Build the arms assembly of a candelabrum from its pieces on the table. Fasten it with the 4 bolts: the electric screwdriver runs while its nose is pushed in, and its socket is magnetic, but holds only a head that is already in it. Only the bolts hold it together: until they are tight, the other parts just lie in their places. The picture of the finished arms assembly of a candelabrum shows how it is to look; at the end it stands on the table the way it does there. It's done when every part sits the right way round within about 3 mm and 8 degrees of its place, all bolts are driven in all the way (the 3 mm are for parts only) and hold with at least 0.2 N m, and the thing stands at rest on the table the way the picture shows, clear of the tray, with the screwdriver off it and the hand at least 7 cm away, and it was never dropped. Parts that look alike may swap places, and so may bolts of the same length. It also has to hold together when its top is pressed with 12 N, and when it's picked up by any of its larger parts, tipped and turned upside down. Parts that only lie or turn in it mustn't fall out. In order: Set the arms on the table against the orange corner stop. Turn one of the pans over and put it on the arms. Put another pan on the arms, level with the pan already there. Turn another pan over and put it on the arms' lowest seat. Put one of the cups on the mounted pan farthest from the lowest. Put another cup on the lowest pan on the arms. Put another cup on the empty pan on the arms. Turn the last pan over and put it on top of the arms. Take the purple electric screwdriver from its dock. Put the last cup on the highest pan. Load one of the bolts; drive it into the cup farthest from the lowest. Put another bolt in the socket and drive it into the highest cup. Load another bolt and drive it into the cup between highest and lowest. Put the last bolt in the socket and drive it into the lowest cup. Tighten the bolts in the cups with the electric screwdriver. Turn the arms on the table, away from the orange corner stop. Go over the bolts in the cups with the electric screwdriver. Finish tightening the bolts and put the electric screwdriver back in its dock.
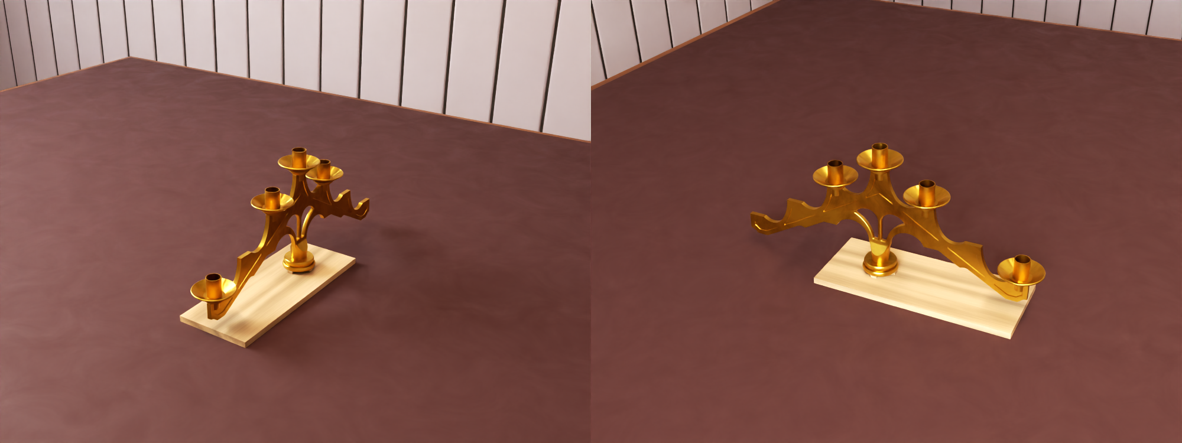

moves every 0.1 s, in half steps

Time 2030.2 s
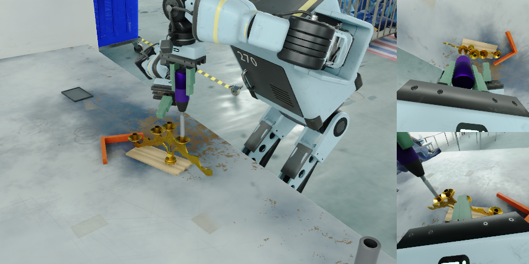C529 R473641525473534410404500529000e455644641 L489615506500600499420500560036e553569465

L500510500
L498518501
hold
hold
L500502500
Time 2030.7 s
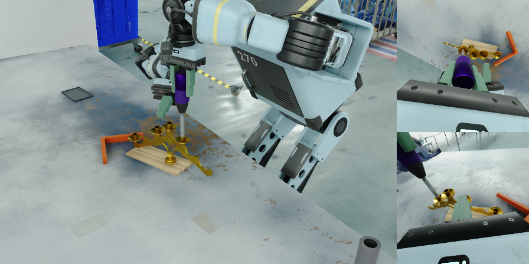C529 R473641525473534410404500529000e455644641 L489616507500600499419501559036e553570465

L500494500
L500496500
hold
hold
hold
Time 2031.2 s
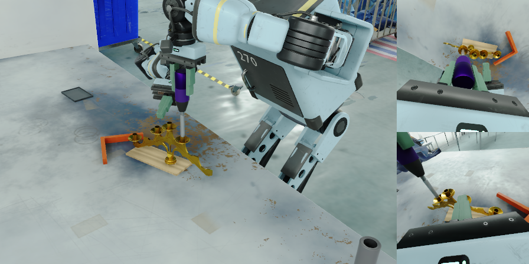C529 R473641525473534410404500529000e455644641 L489615507500600499420500560036e553570465

Le483560493
hold
hold
hold
hold
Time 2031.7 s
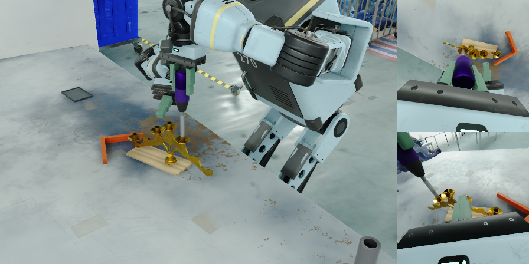C529 R473641525473534410404500529000e455644641 L489615507500600499420500560036e551577464

hold
hold
hold
hold
hold
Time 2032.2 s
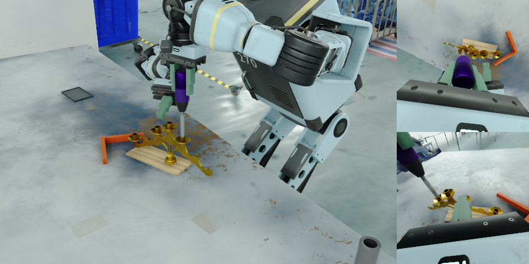C529 R473641525473534410404500529000e455645641 L489615507500600499420500560036e551577464

hold
hold
hold
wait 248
R501502502502500499500
R500508506504500499500
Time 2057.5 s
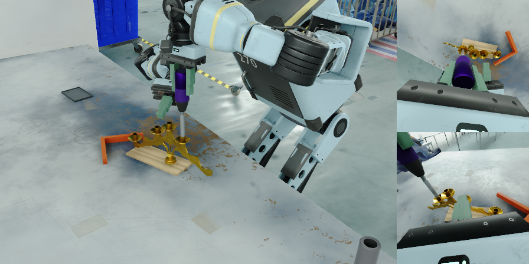C529 R473641525473534410404500529000e455644641 L489615507500600499420500560036e551577464

R502520512508500497500
R502538518517500494500
R500552519525500492500
R491560509528500491500
R482566502530502488500e489484485
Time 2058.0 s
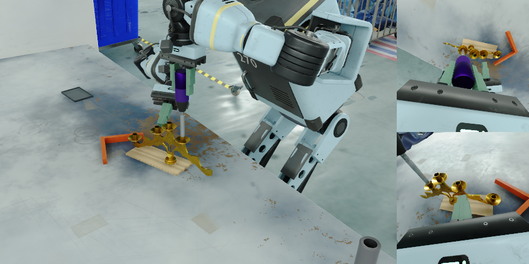C529 R472652529475551418404500529000e454643642 L489615507500600499420500560036e551577464

R478566492532500487500
R477562489530500490500
R484552491521500493500
R492540494513500496500
R497524499
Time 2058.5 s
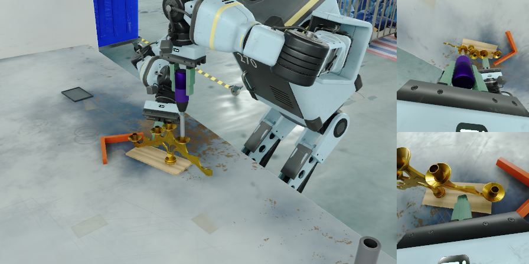C529 R468667526479570431405501530000e453641636 L489615507500600499420500560036e551577464

R498512501
hold
hold
hold
hold
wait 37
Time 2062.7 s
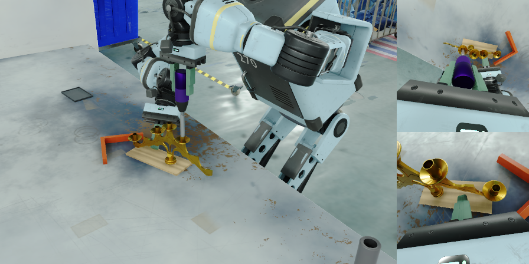C529 R467669526479570432405501530000e453642636 L489615507500600499420500560036e551577464

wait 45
R500502500
R500504500
R499506498
R499508498
R500508500
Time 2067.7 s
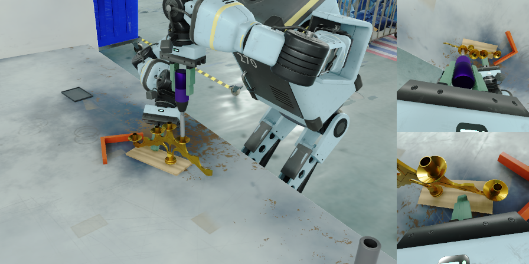C529 R467670526479570432405501530000e453642636 L489615507500600499420500560036e551577464

R498508501
R498508501
R499510503
R501512502
R500514500
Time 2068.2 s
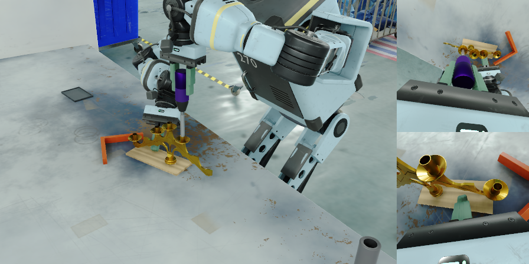C529 R467670526479569431405501530000e454643637 L489615507499600499420500560036e551577464

R500514500504500499500
hold
hold
hold
hold
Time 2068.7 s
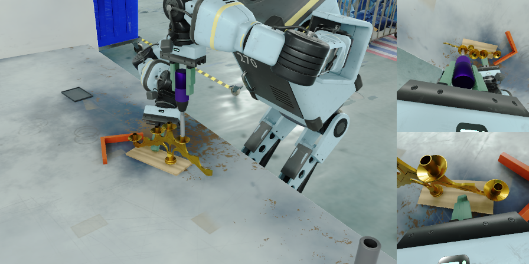C529 R468670526479570431404501529000e454643636 L489615507499600499420500560036e551577464

L497500499
L498498501
L500492500
L500484500
L500472500
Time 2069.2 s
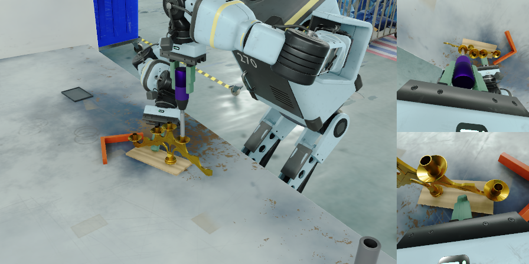C529 R468670526479570431404501529000e454643636 L489613507499600499420500560036e551576464

L500464500e502476506
L501468502e506468506
L501478504
L502488506e504482505
Re500496500 L501494502
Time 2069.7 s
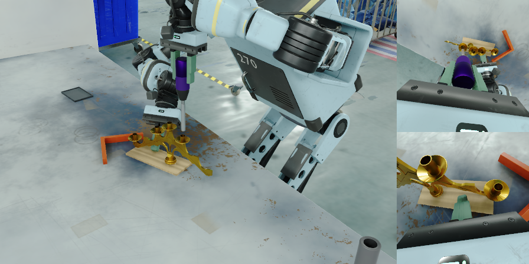C529 R468670526479569431404501529000e454643636 L489608508499600499420500560036e552571465

hold
hold
hold
hold
hold
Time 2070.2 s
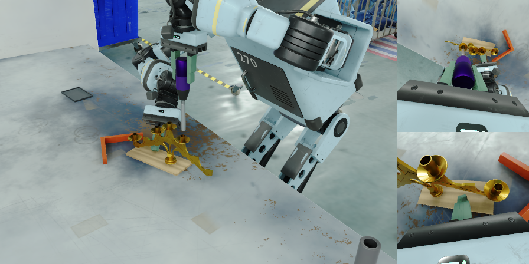C529 R468670526479569431404501529000e453642636 L489607507500600499420500560036e552570465

hold
hold
hold
hold
hold
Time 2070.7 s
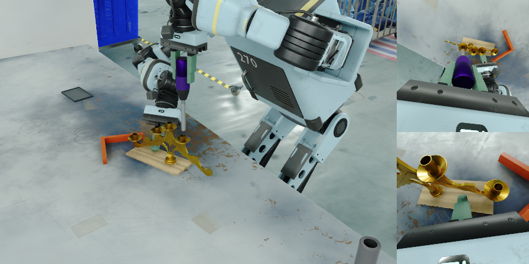C529 R468670526479569431404501529000e453642636 L489607507499600499420500560036e552570466

hold
hold
hold
hold
hold
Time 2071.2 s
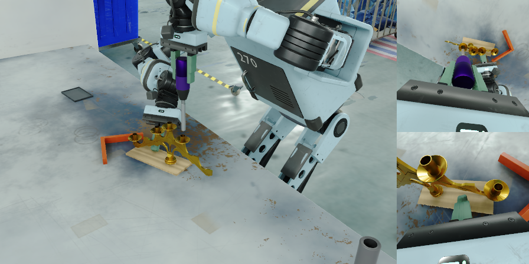C529 R468670526479569431404501529000e453642636 L489607507499600499420500560036e552570465

hold
hold
hold
hold
hold
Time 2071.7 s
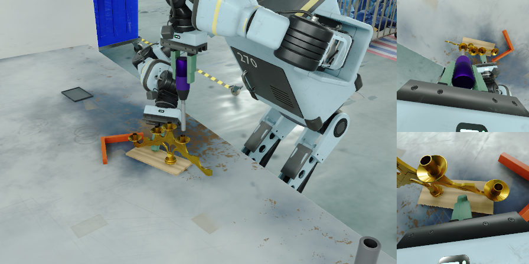C529 R468670526479569431404501529000e453642636 L489607507499600499420500560036e552570466

hold
hold
hold
hold
hold
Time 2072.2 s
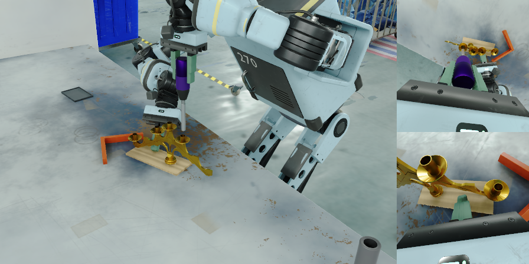C529 R468670526479569431404501529000e453642636 L489607507499600499420500560036e552570466

hold
hold
hold
hold
hold
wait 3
